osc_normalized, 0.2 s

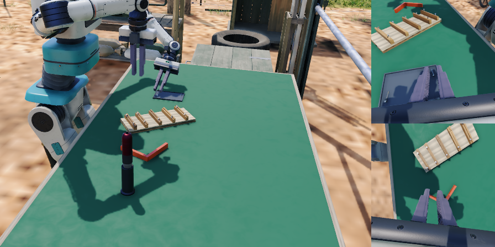R 400 -259 1047, 0 1 -100, 99 -11 0, 18. L 401 172 798, -16 -80 -58, -99 12 10, 18. Base. Camera 729 -1654 1598, -9 88 -47, 99 13 6

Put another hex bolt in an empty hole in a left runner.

[0.000, 0.000, 0.000, 0.000, 0.000, 0.000, 0.72, -0.003, -0.015, -0.028, 0.000, 0.000, 0.000, 0.83, 0.000, 0.000, 0.000]
